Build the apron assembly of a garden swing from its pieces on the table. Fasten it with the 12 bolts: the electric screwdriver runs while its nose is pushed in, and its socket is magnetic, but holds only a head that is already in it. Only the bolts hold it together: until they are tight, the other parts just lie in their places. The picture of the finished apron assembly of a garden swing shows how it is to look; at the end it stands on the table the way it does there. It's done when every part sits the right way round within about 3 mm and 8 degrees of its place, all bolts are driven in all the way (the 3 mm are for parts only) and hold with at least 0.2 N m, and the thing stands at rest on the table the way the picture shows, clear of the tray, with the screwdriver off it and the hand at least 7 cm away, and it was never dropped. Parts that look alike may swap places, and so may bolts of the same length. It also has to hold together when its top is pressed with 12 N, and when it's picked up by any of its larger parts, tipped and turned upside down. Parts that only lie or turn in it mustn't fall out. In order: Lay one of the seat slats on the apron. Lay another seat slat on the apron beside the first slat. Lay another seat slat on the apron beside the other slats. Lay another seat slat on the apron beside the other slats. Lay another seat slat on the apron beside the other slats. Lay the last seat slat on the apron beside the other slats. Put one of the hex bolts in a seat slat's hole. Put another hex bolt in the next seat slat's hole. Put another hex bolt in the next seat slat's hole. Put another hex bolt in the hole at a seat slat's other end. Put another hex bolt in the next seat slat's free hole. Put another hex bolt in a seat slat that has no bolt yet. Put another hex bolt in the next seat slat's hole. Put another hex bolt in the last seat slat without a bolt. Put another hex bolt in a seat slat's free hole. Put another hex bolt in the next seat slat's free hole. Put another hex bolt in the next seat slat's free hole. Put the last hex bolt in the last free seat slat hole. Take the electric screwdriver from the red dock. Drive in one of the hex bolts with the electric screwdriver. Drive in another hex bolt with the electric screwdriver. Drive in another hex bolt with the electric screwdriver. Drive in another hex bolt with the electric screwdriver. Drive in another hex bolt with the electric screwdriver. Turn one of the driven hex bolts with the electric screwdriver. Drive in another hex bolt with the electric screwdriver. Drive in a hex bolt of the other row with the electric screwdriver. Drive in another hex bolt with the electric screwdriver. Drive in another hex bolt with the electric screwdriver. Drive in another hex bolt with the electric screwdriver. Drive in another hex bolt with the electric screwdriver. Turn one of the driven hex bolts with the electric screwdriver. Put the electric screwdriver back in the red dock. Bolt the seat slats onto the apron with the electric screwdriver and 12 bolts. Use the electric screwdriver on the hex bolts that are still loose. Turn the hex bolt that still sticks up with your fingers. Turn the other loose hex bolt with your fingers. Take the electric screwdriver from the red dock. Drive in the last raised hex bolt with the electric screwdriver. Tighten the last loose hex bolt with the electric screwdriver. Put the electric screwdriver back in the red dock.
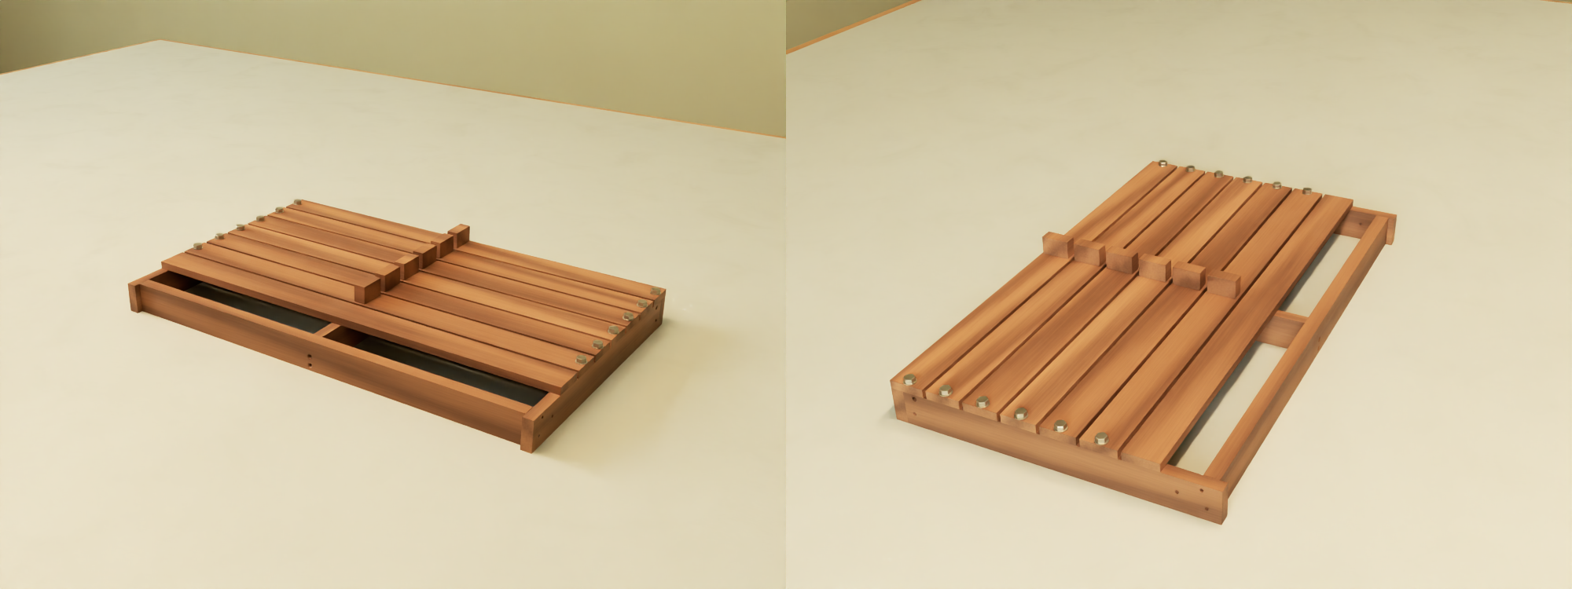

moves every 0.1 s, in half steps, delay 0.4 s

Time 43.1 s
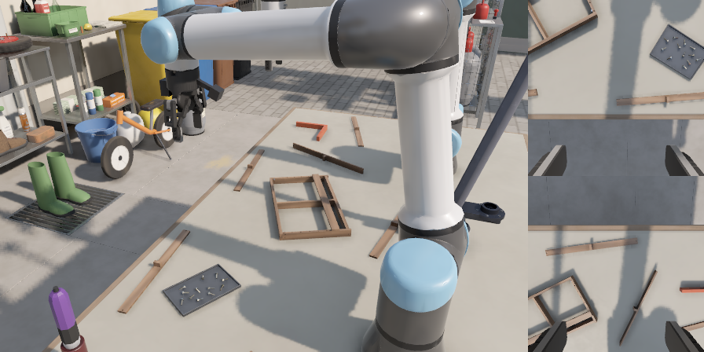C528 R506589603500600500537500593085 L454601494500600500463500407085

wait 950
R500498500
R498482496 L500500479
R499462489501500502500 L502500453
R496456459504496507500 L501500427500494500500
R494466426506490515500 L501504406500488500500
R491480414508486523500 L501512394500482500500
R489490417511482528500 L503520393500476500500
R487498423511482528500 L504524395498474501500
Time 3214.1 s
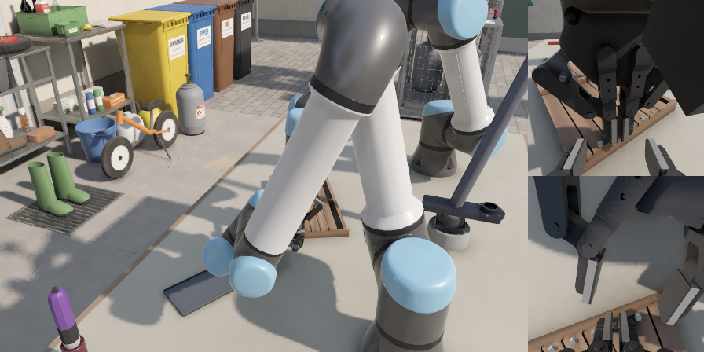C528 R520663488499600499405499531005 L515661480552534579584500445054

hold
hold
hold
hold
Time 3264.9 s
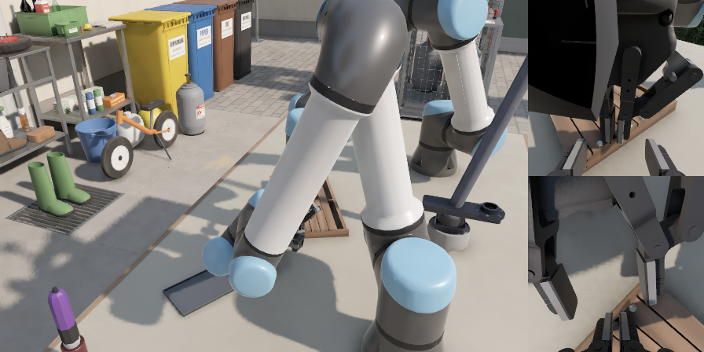C528 R520663488498600500430499572006 L515661480552534579584500445054

hold
hold
hold
hold
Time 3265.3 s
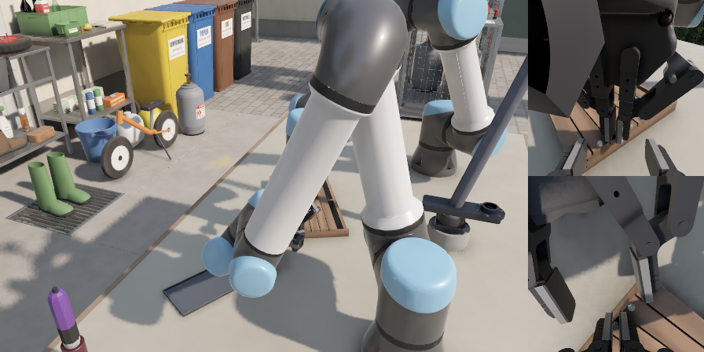C528 R520663488498600500433498574006 L515661480552534579584500445054

hold
L500500500500502500500
L498500501500508500500
L495500503500514500500
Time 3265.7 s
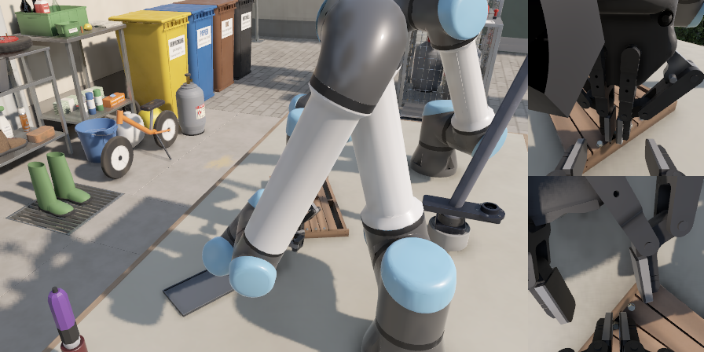C528 R520663488498600500433498575006 L515661480552534579584500445054

L495500503500518500500
L495500503500518500500
hold
L500500500500504500500
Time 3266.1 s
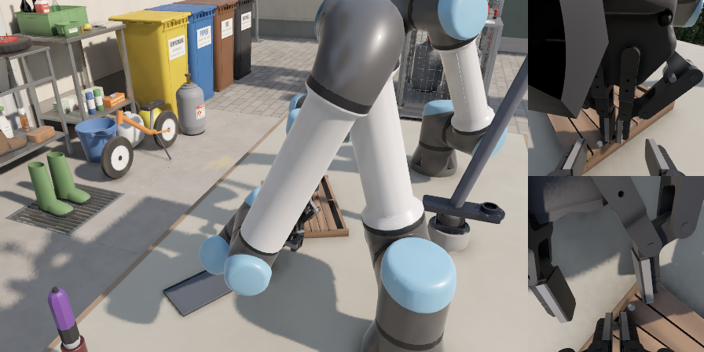C528 R520663488498600500433498575005 L514661481556534576580500441054

hold
hold
hold
hold
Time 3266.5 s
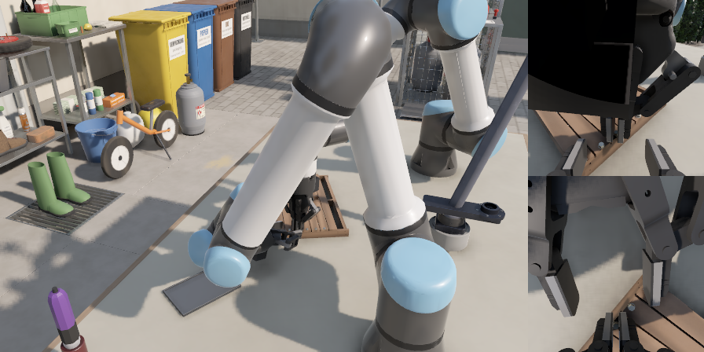C528 R520663488498600500434499575005 L514661481562534571575500434054

hold
hold
hold
hold
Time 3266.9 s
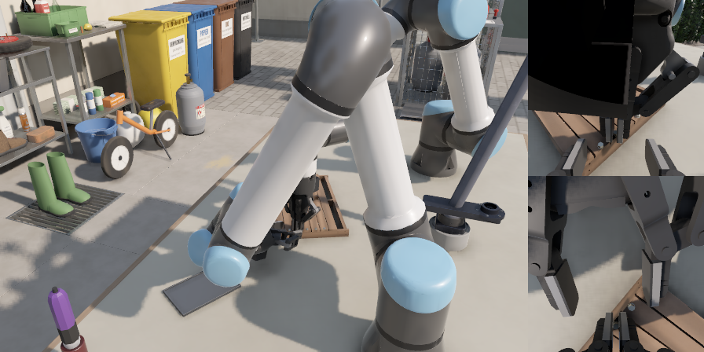C528 R520663488498600500434499575005 L514661481562534571575500434054

hold
R508536502501504497500
R508536502501510497500
R508536502500514496500
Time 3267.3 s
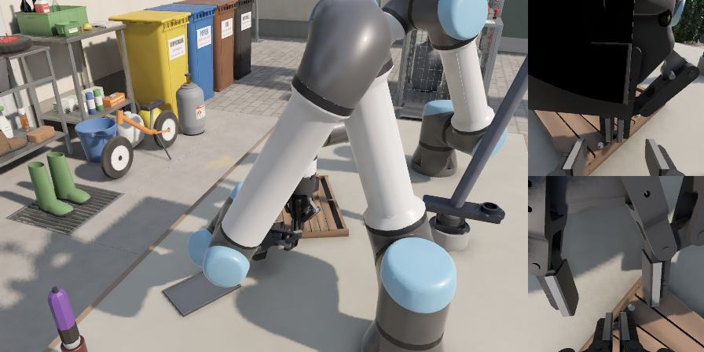C528 R520663488498600500434499575005 L514661481562534571575500434054

R508536502500516496500
R508534502501516497500
R508536502501516497500
R508536502499516498500
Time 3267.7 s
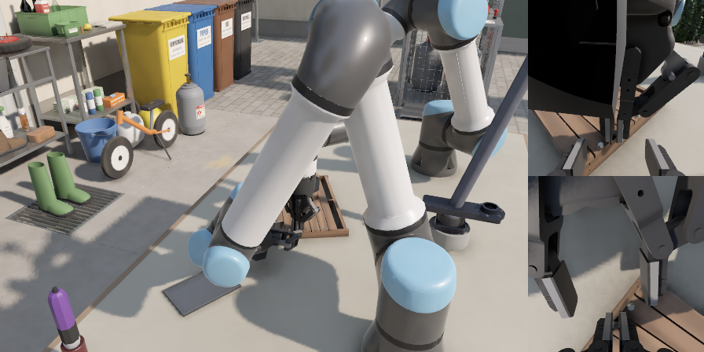C528 R520663488498600500438499578005 L514661481562534571575500434054

R508536502499514498500
R510534501500514496500
R510536501500516496500
R510536501501516497500
